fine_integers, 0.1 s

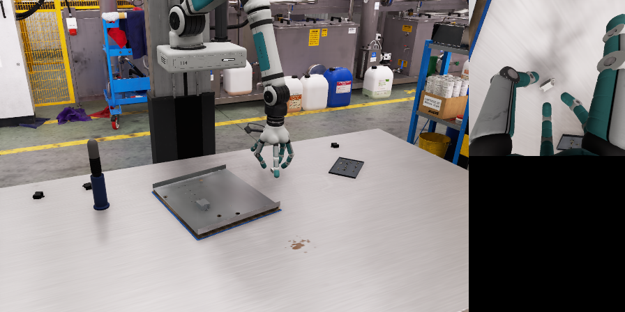R 525 165 35, 0 0 -100, 7 100 0, 54, tips 0 -35 147, 113 -36 129, 20 28 146, -21 28 146, -109 -36 133. Base. Camera 1702 -468 650, -85 35 -40, 38 93 0
52524,16521,3465,-1164,-31378,-68,5406,0,-3530,14656,11278,-3648,12898,2030,2831,14609,-2051,2830,14643,-10915,-3565,13251,0,0,0

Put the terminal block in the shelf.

52494,16602,2301,-1167,-31423,-32,5425,0,-3518,14651,11205,-3610,12979,2028,2825,14599,-2043,2837,14628,-11290,-3677,12868,-17,-4,0
